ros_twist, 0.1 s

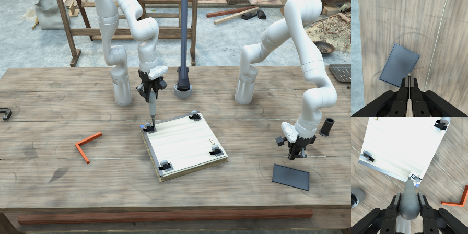R 310 -151 993, 3 3 -100, 68 -73 0, 34. L 547 428 872, -3 -1 -100, -99 -14 3, 1. Camera 1311 -56 1812, -73 1 -69, 1 100 0

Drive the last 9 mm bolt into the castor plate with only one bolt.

right_twist: {linear: {x: 0.000, y: 0.001, z: 0.000}, angular: {x: 0.00, y: 0.00, z: 0.00}}
right_gripper: {position: 0.025}
left_twist: {linear: {x: -0.023, y: -0.115, z: 0.056}, angular: {x: -0.49, y: -0.02, z: -0.05}}
left_gripper: {position: 0.000}
